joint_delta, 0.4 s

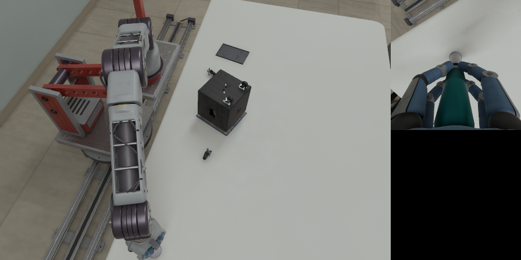R joints 67 58 52 1 70 -134, 596 -685 126, 1 1 -100, 39 92 1, 7, tips 20 -12 145, 18 12 146, -18 11 146, -18 -12 146. Torso joints 355. Base. Camera 773 -812 1001, -15 52 -84, 96 28 0

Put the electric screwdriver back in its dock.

R500499501500500500516t499489500i500511500m500511500r500490500 B500500500
